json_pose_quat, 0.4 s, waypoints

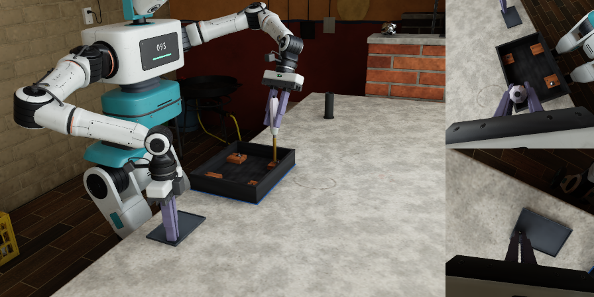R 435 -401 18, 3 0 -100, -27 96 -1, 6. L 501 89 172, -9 -42 -90, -98 21 0, 28. Base. Camera 1049 -1151 637, -48 80 -38, 87 49 -5
{"right": {"position": [0.435, -0.401, 0.018], "rotation": [0.017, -0.134, 0.991, -0.004], "gripper": 0.006}, "left": {"position": [0.501, 0.089, 0.172], "rotation": [0.171, 0.613, -0.759, 0.138], "gripper": 0.028}, "base": [0.000, 0.000, 0.000]}

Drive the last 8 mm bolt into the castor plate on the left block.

{"right": {"position": [0.433, -0.401, 0.016], "rotation": [-0.001, -0.134, 0.991, 0.001], "gripper": 0.009}, "left": {"gripper": 0.000}}
